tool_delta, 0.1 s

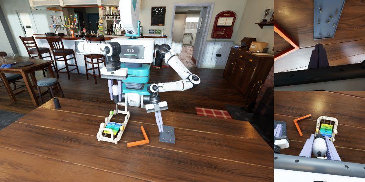R -110 353 626, 0 100 1, -98 0 20, 34. L 152 567 607, 20 85 -48, 98 -21 2, 2. Base. Camera 644, 0 45 89, 100 -1 0

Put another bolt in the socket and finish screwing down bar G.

R500500499500500500490 L500476486505495543499
